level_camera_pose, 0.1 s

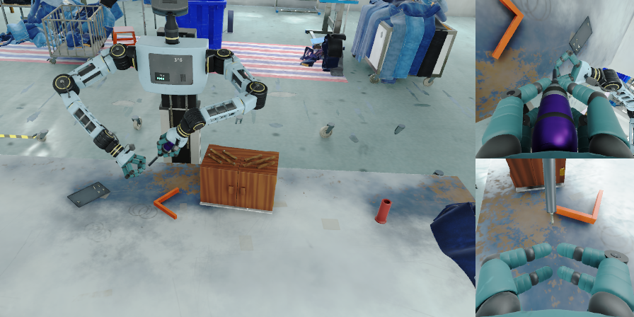R -370 1007 1349, 74 64 -21, -29 1 -96, 6, tips 19 -11 109, 19 10 109, -19 11 109, -19 -11 109. L -267 864 1326, -61 77 17, -79 -61 -5, 9, tips 18 12 129, 19 -13 130, -19 -6 129, -19 6 130. Base. Camera 1832, 3 56 83, 100 -5 0
R407752587574564479471501404006t500500500i500500500m500500500r500500500 L433716581439577517421439495009t500500500i500500500m500500500r500500500 B500500500

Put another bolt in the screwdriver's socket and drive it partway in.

R405753587571567479460514410010t500498500i500503500m500502500r500497500 L438707580442580516418442495000t498474484i506541465m508523485r508474482
